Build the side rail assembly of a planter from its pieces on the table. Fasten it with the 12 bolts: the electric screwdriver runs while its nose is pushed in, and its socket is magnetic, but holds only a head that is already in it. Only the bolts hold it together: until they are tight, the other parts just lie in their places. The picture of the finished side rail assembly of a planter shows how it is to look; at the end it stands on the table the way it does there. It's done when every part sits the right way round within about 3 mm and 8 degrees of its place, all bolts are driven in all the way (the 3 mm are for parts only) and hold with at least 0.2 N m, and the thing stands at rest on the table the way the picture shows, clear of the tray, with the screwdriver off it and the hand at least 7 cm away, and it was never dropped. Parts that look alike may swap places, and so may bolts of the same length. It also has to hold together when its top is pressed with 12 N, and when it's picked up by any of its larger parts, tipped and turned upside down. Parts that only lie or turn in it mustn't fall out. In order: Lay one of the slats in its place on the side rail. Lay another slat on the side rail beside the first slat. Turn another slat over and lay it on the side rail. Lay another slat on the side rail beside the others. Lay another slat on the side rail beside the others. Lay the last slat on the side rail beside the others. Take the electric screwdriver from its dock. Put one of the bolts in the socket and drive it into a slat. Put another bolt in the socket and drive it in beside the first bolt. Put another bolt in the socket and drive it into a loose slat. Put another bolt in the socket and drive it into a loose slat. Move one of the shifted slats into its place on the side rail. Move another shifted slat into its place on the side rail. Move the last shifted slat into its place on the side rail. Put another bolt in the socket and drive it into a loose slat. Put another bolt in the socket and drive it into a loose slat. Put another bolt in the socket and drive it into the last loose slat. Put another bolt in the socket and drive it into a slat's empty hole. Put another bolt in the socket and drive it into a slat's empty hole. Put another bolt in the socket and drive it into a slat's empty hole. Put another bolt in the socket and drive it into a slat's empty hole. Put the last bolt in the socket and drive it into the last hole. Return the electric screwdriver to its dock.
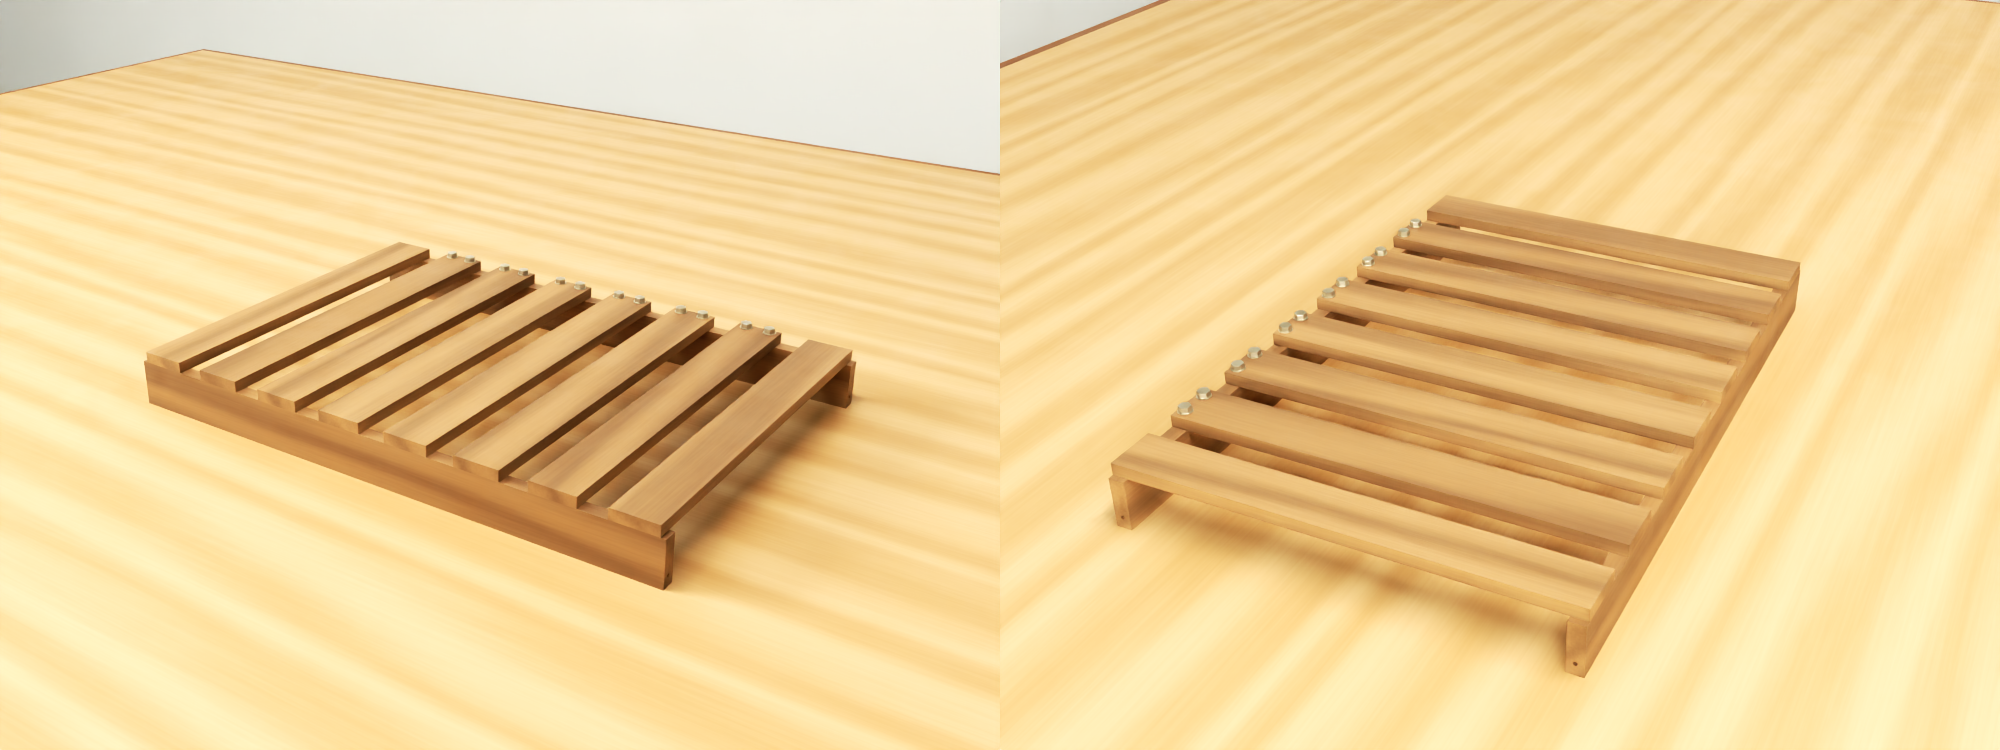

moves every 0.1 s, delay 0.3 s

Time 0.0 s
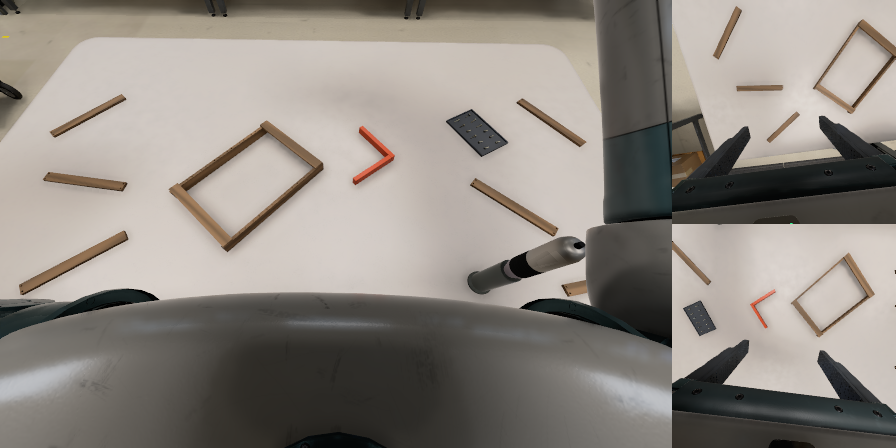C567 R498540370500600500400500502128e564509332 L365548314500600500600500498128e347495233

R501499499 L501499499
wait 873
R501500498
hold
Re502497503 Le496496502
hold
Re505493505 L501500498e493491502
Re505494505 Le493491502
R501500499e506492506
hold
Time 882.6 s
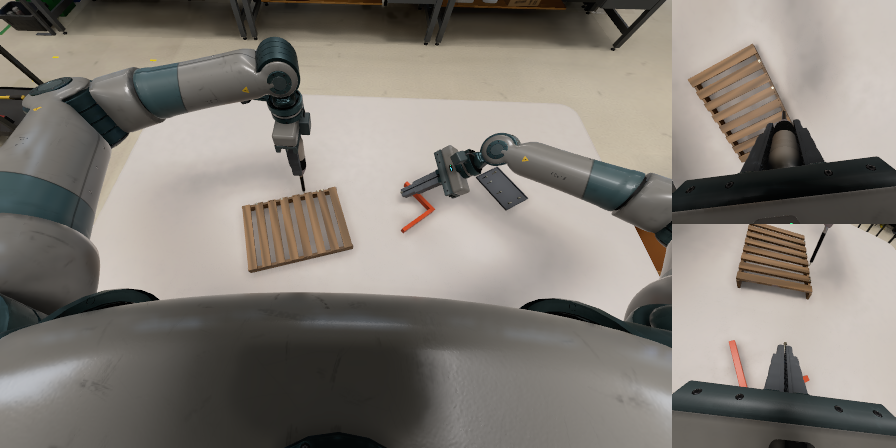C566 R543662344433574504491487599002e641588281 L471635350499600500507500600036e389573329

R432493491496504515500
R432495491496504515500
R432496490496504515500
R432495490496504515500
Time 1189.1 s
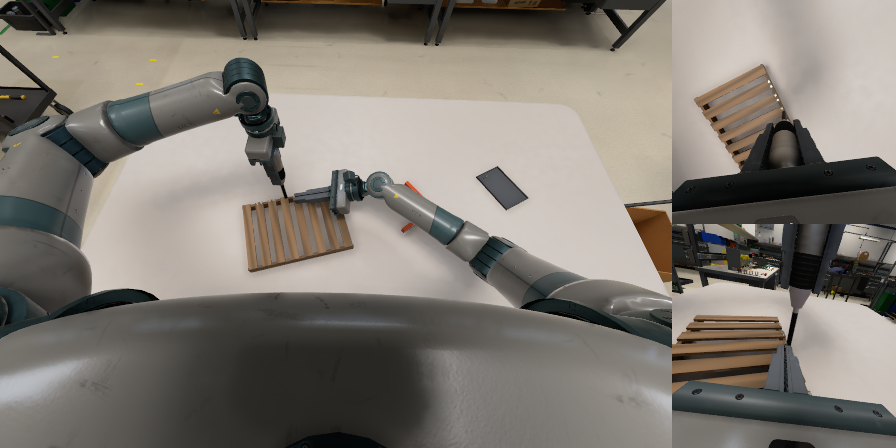C566 R463667344407535506507499600002e589635283 L456641347500600501506499600036e377582318

hold
L499502498
L499499498
L500496498
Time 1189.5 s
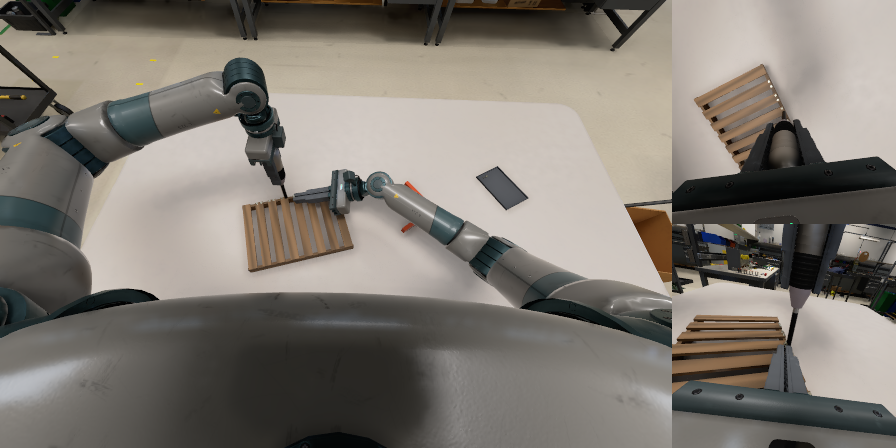C566 R463667344407535506507499600002e589635283 L456641347500600501506499600036e377582318

L500494498
L500492498
L500483497
L500469497
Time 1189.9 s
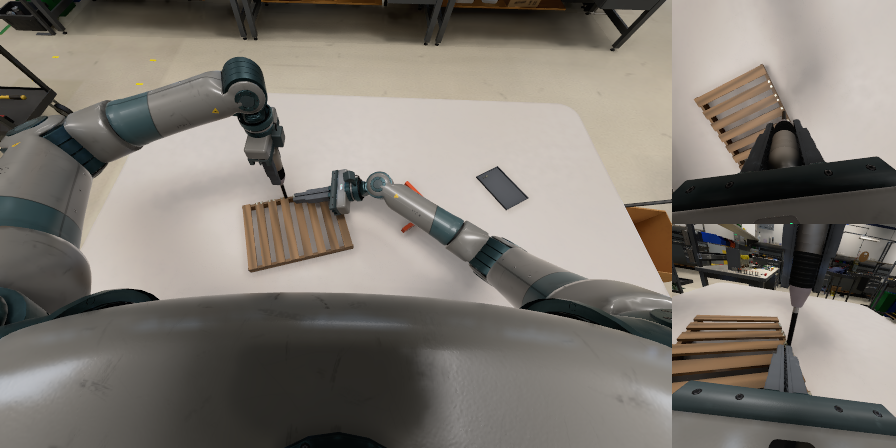C566 R463667344407535506506499600002e589635283 L456640347500600501506499600036e376582318

R501500498 L501455498e500467512
R502497498 L501446500e499453515
R499491502500499501500 L498442506e496442514
R494484509500499504500 L493444514
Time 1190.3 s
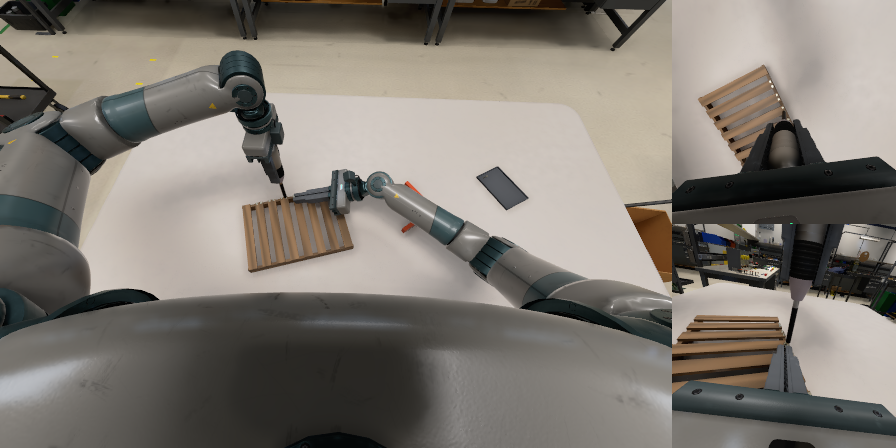C566 R463666343407535506506500600002e589635282 L456635346500600500506500600036e376578319

R484478521500500509500 L486458527
R475477533501500513500 L479477539
R468477541501500516500 L476493544
R465477545501501517500 L476502543
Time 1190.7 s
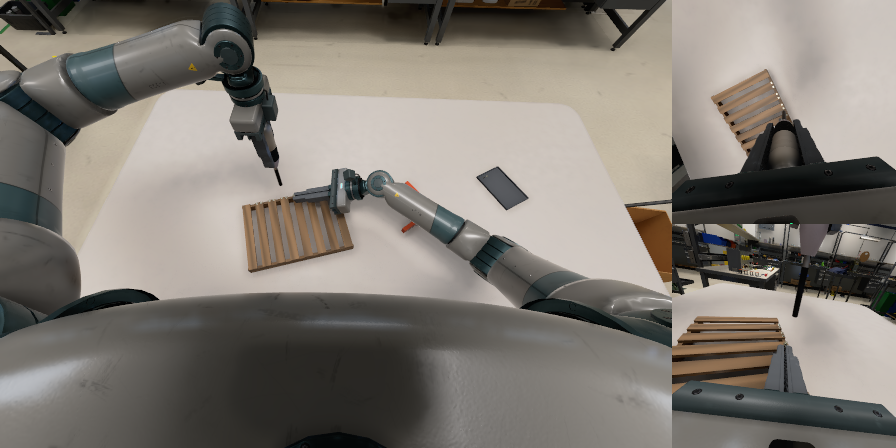C566 R463665344406534506506500600002e589634283 L455620348499600501506499600036e375565323

R467478540501501516500 L482504531
R470481532501501515500 L490504518
R478486521501501511500
R486492511 L500500501
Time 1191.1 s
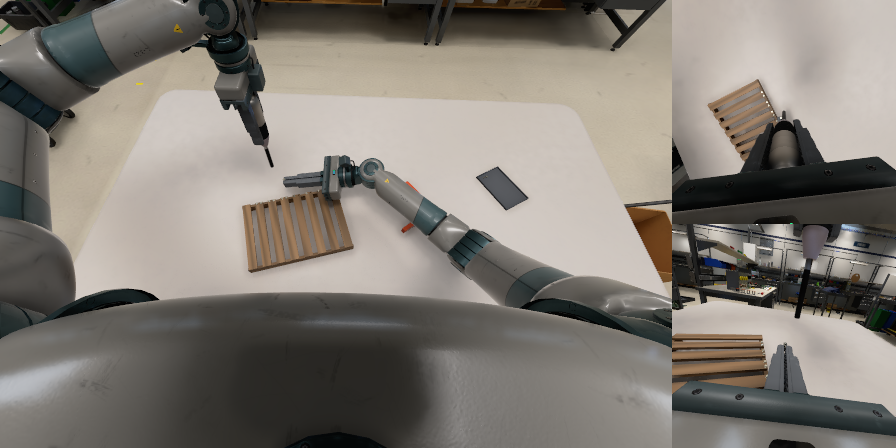C566 R453657358402517505505500600002e570636289 L448616362500600499506501600036e374561323

hold
hold
hold
hold
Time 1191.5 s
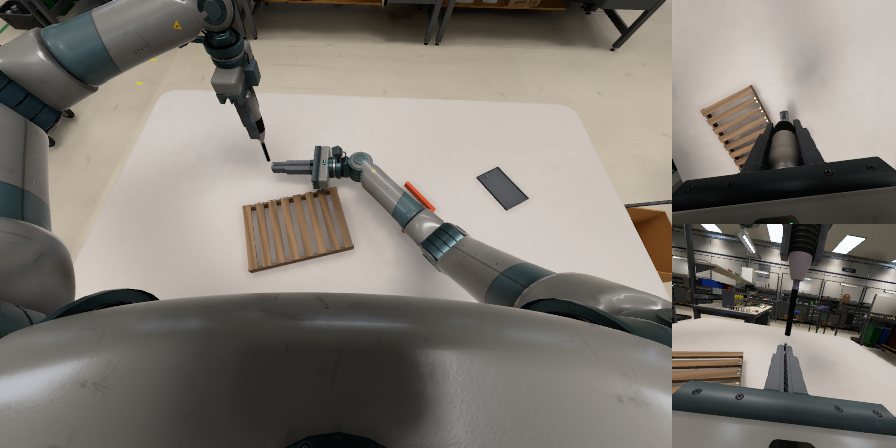C566 R446654364400506506506500600002e561636291 L446617365500600500506500600036e374561322

R501499499
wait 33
L502498499
L503501499
L505503499
L504504499
L503504499
